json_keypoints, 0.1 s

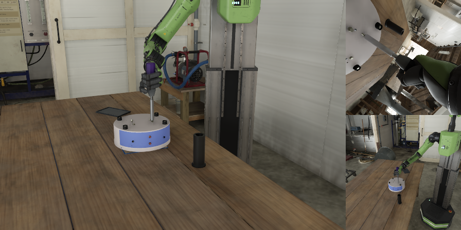R 542 -402 244, 77 -62 -15, 60 79 -15, 0, tips 35 65 102, 20 37 69, 5 37 68, -9 32 65. Base. Camera 1683 -237 508, -95 -4 -31, -4 100 -1
{"arm": {"points": [449.6, -327.8, 261.9, 536.4, -409.6, 245.4, 548.4, -393.8, 242.4], "thumb": [35.4, 65.3, 101.8], "index": [19.9, 36.8, 69.2], "middle": [5.4, 36.5, 68.4], "ring": [-9.1, 32.5, 64.6]}, "base": [0.0, 0.0, 0.000]}

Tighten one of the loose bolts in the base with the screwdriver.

{"arm": {"points": [448.2, -328.9, 261.8, 535.2, -410.2, 244.2, 547.1, -394.4, 241.2], "thumb": [33.5, 70.4, 98.8], "index": [21.1, 43.8, 56.2], "middle": [5.5, 44.5, 55.3], "ring": [-9.4, 40.5, 49.6]}}
